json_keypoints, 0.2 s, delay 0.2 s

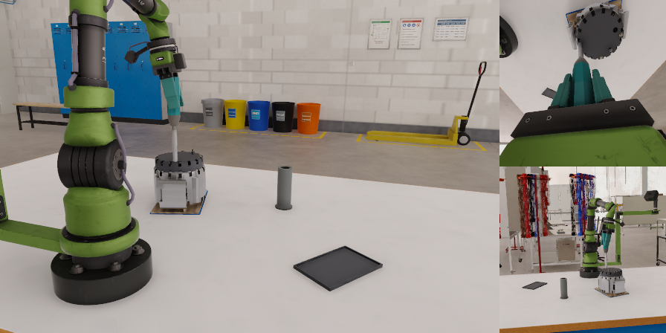R 352 42 284, 4 -20 -98, 96 29 -2, 36. Camera -504 -452 383, 91 31 -26, 33 -94 1
{"arm": {"points": [347.1, 66.3, 401.2, 325.2, 33.6, 284.4, 378.6, 50.0, 283.2]}}

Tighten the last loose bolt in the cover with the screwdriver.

{"arm": {"points": [347.9, 66.5, 407.8, 343.0, 39.3, 290.6, 362.5, 45.3, 290.2]}}
